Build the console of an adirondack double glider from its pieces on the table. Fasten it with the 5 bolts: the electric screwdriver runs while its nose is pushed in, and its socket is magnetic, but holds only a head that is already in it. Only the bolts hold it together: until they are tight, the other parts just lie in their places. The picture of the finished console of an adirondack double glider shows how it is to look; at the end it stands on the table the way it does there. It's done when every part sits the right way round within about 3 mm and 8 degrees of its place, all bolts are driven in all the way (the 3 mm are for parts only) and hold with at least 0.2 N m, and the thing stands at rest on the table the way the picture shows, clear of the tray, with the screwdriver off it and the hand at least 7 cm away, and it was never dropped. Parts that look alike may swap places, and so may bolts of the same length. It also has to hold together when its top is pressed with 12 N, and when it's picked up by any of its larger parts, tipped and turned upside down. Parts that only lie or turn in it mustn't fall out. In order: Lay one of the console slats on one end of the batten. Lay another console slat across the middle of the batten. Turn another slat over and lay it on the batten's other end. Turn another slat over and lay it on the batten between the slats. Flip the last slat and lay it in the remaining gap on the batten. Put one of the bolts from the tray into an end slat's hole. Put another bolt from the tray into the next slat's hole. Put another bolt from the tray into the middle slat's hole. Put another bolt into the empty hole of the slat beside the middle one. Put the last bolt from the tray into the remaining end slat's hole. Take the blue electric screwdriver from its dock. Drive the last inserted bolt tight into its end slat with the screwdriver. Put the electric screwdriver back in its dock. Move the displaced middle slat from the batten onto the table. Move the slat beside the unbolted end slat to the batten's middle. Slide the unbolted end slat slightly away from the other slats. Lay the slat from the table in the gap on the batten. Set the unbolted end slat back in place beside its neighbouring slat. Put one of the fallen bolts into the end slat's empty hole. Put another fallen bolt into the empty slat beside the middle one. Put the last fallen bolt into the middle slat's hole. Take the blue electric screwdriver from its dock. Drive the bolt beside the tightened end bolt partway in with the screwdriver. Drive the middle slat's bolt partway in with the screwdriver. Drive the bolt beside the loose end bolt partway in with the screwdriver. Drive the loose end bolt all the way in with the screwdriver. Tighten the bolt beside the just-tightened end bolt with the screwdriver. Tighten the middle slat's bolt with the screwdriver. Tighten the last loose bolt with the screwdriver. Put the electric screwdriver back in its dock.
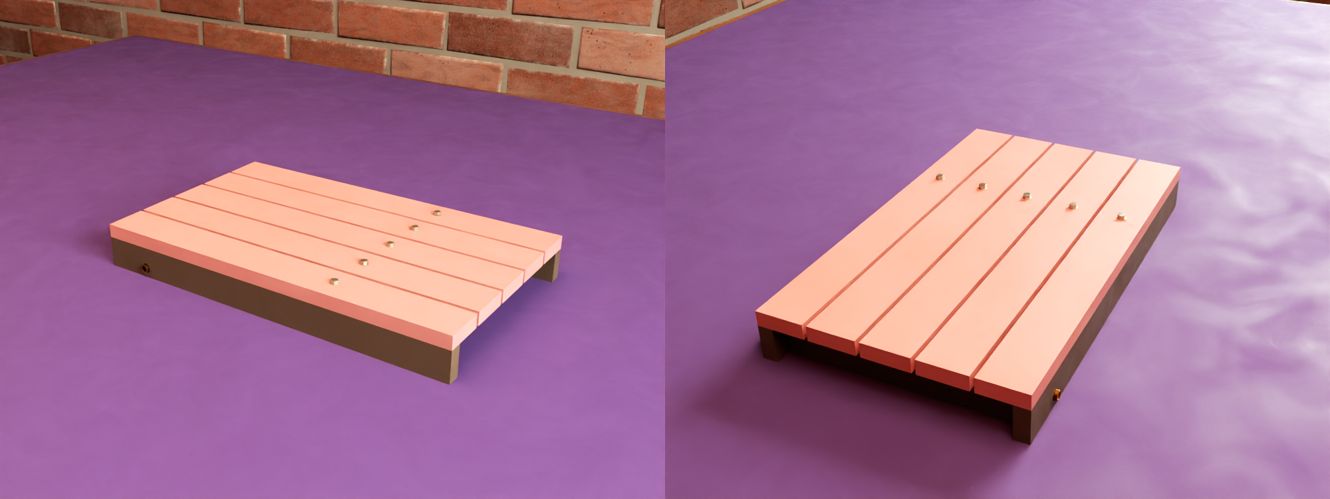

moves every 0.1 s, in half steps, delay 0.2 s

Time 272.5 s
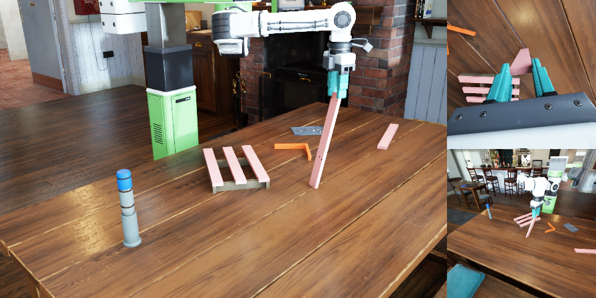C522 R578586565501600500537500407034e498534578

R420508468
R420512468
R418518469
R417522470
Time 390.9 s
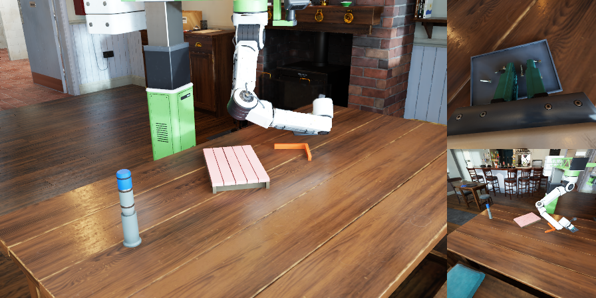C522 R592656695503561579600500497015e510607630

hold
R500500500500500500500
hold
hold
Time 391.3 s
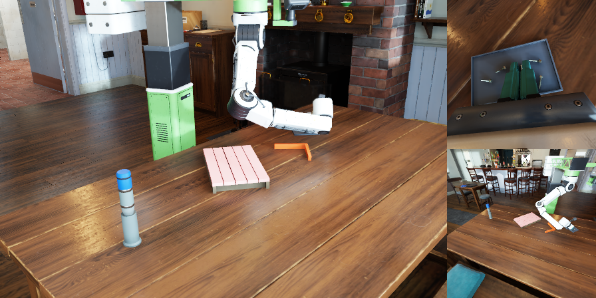C522 R591656695503561579600500497006e511607629

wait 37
R499492501
R499482501
R499466499
R496454498
R490446492497502500500
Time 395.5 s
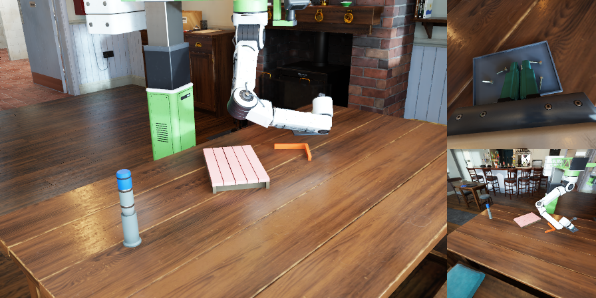C522 R591654695503561579600500497006e510606629

R484444485493506501500
R469454471486512502500e451460488
R451466458481518503500
R439476444477522504500
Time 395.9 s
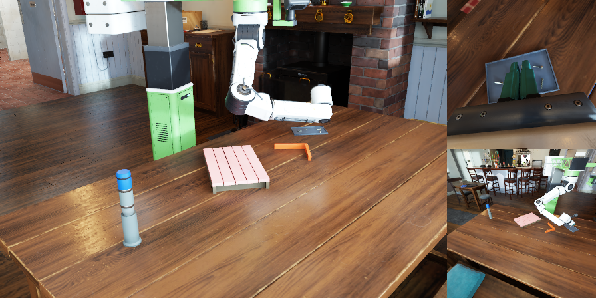C522 R589643693504563577600500494006e507600626

R434484436473524506500
R428490433470526508500
R423492432470528508500
R421494431470528511500
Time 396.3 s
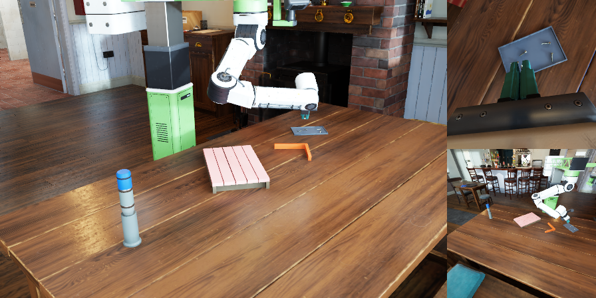C522 R577638682513576564598501479006e489588625

R420494432471526513500
R420496429472526514500e423436543
R420498429474526516500
R419500431474526518500
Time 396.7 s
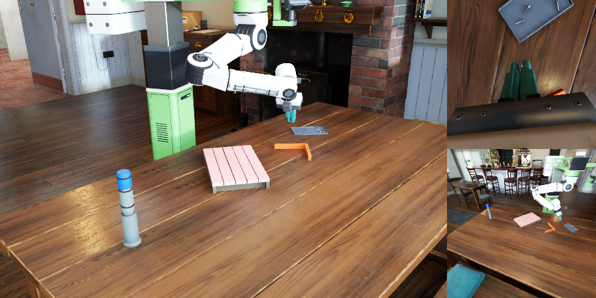C522 R561637667518589542591501459006e469572632

R417498432474528518500
R416500431474528518500
R417502429475526520500
R416504431478526523500e476460533
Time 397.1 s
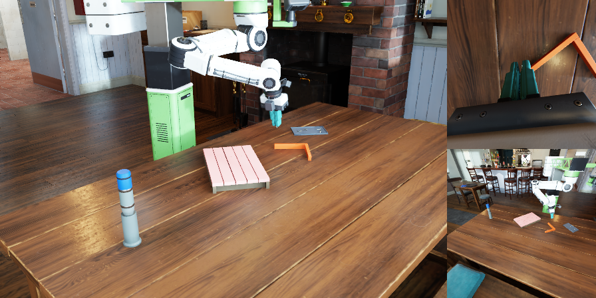C522 R544636652513597520581501441006e456559642

R414506435479528524500
R414506435479528524500
R413506433480528526500
R413508433480526526500
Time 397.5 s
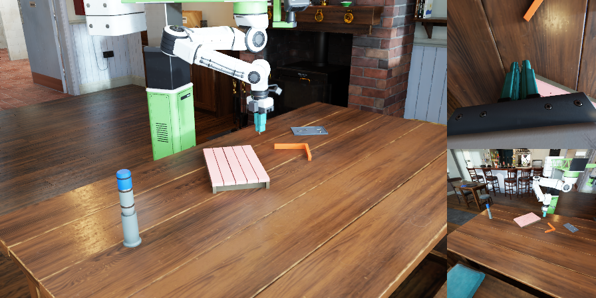C522 R526637637500600502567501426006e449550649

R413510433482526527500e500488500
R413510436484528528500
R413510439486528529500
R415510442489526529500
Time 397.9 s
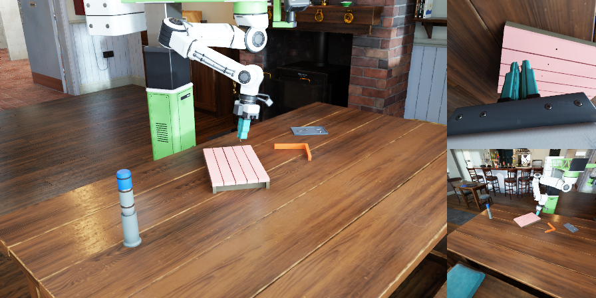C522 R507639623480597489551501414006e448544652

R424512445490524528500
R437514454493520522500
R452514465493514517500
R470512479495508510500
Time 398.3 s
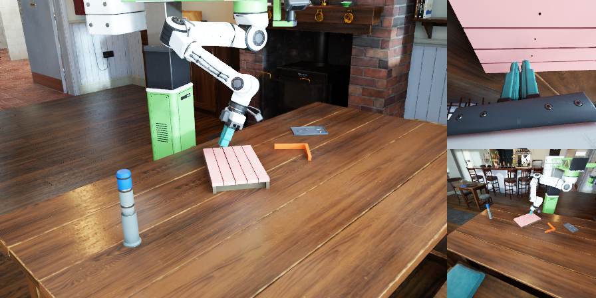C522 R489641610459590487532501405006e451544648

R485510489497504506500
R496506496
hold
R501500501
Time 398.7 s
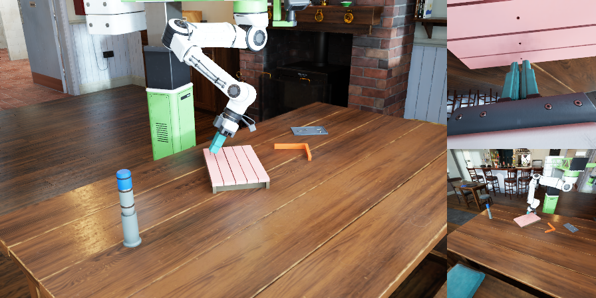C522 R482644604450586487525500403006e453546646

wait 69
R500502500
R500506500
R501508501e499514499
R501510501
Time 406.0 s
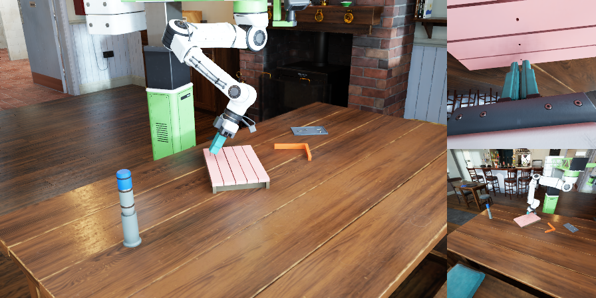C522 R482645604450586487525500403006e453546645

R500510500
R500508500
R500502500
R499502499
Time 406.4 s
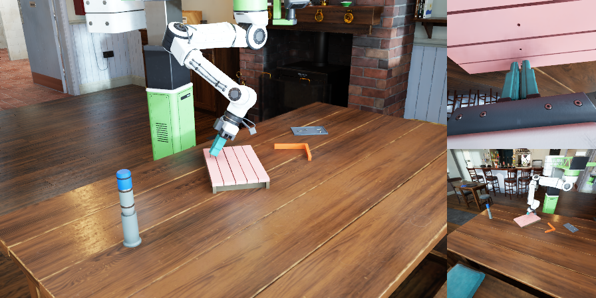C522 R482647605450586487525500403006e453548645

hold
hold
R503500500
hold
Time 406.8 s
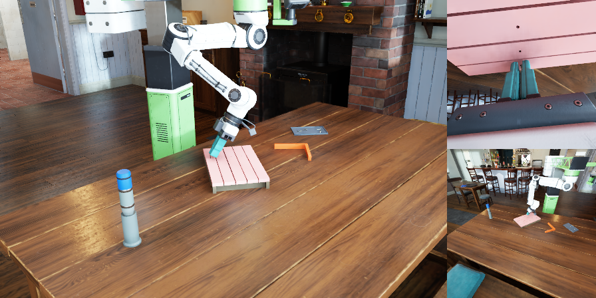C522 R482648604450586487525500403006e453549645

R501500501
R500500503
hold
R497500503
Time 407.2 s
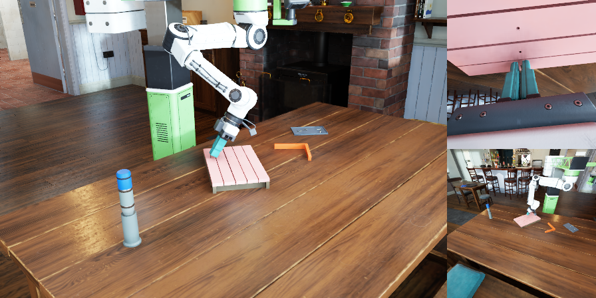C522 R482648604450586487525500403006e453549645

R496500501
R497500500
R499502499
R500504500
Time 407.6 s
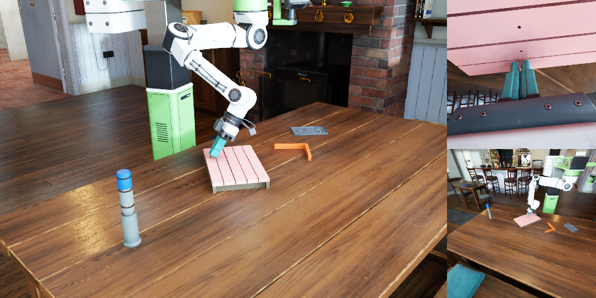C522 R482648605450586487525500403006e453549645

hold
hold
hold
hold
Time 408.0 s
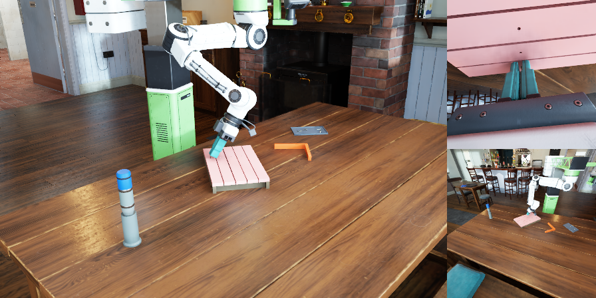C522 R482648604450586487525500403006e453549645

hold
hold
R500498500501500501514
R500498500501500501507
R500500500
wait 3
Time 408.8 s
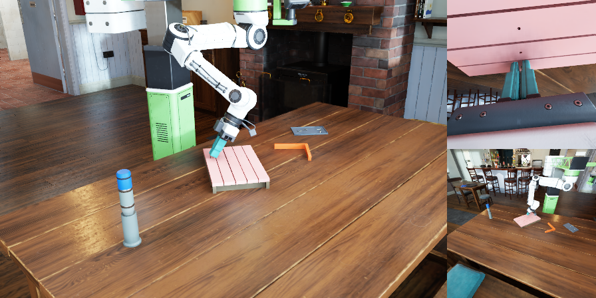C522 R482648604449585488525501403006e453549644

hold
hold
hold
hold
